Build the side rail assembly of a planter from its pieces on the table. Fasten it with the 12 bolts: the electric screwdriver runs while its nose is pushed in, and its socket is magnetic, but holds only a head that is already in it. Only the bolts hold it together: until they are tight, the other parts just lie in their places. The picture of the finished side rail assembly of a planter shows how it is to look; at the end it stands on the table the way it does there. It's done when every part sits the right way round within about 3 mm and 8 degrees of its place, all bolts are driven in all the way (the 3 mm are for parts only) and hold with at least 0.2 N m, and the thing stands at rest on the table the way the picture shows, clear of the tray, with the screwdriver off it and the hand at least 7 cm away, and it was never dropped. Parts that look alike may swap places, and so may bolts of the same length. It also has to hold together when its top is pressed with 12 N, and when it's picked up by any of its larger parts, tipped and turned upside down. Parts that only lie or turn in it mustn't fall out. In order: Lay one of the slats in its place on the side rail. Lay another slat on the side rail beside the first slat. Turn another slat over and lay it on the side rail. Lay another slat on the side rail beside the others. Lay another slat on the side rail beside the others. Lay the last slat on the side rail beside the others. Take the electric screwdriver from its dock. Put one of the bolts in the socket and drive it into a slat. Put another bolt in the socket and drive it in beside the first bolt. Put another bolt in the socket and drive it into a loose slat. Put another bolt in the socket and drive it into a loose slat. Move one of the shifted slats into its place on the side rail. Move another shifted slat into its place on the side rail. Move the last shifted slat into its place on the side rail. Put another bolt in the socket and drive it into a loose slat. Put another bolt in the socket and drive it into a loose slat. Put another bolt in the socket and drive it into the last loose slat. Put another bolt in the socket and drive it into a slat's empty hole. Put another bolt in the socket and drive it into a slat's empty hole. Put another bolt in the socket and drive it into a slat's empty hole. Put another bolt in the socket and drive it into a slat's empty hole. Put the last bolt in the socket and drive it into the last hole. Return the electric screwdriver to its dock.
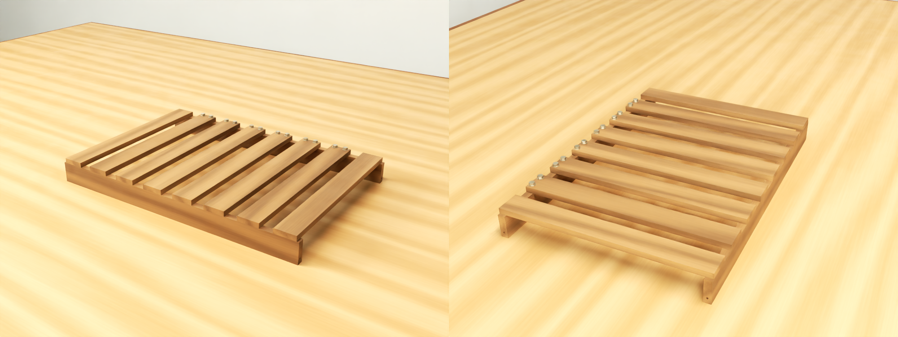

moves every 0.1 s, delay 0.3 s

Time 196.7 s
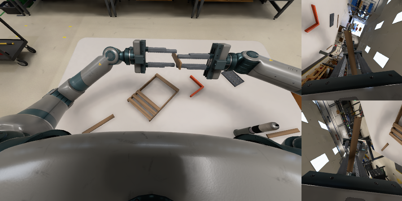C565 R528584333400500502499586450024e660575277 L530591342600500497501413550044e393620303

hold
L500499499
L500499499500500500478
hold
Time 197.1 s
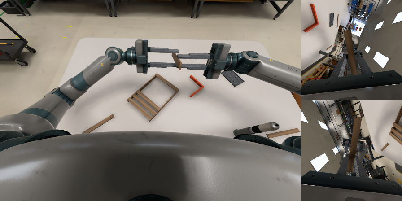C565 R528584333400500502499587450024e660575277 L532591342600500497501413550044e395620305

L499499499
hold
hold
hold
hold
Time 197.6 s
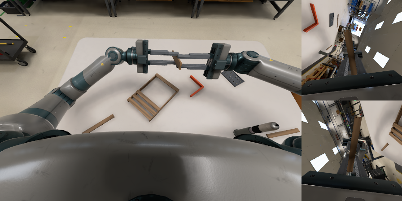C565 R528584333400500502499587450024e660575277 L532591342600500497502413550024e395620305

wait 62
R499499499500500500520
hold
hold
hold
hold
hold
